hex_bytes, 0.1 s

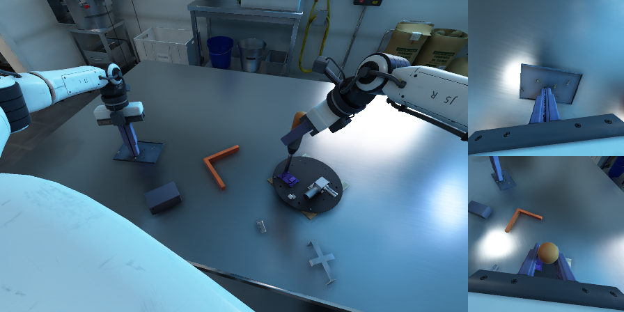R 156 399 439, -34 86 37, 74 0 67, 34. L -342 543 519, 4 98 -21, 98 0 19, 2. Base. Head 33 47. Camera 1320, 0 74 68, 100 0 0

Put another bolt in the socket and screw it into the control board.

8258027C8800800800FFF7F98027FA80080B7FEF50800800800800800
